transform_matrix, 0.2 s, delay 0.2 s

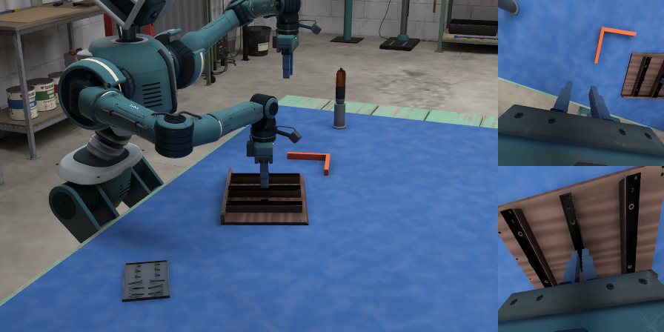R 445 -39 50, 1 0 -100, 37 -93 1, 7. L 373 328 257, 0 1 -100, 16 -99 -1, 32. Base. Camera 1077 -1562 747, -38 85 -37, 92 40 -1
right matrix: 0.930 0.368 0.008 0.445 0.368 -0.930 -0.004 -0.039 0.006 0.007 -1.000 0.050; gripper: 0.007
left matrix: 0.987 0.162 0.001 0.373 0.162 -0.987 0.005 0.328 0.002 -0.005 -1.000 0.257; gripper: 0.032
base: 0.000 0.000 0.000

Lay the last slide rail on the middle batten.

right matrix: 0.930 0.368 0.009 0.446 0.368 -0.930 -0.004 -0.039 0.006 0.007 -1.000 0.046; gripper: 0.000
left matrix: 0.987 0.163 0.000 0.373 0.163 -0.987 0.006 0.328 0.001 -0.006 -1.000 0.257
